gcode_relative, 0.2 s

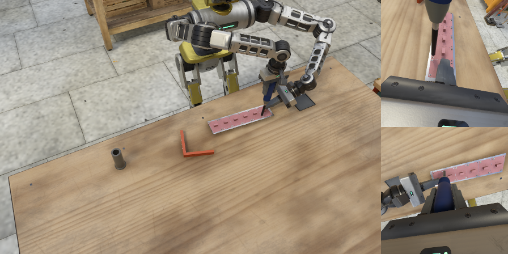R 451 55 949, 0 0 -100, 0 -100 0, 32. L 425 92 806, -7 -84 -53, -100 8 0, 0. Base. Camera 1167 -568 1876, -56 21 -80, 35 94 0

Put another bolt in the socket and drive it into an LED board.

T1 G91 G1 X-0.1 Y-0.8 Z-3.2 A0.0 B0.0 C0.0 S0.0
T2 G91 G1 X0.0 Y0.4 Z-6.8 A0.2 B-0.1 C0.1 S0.0
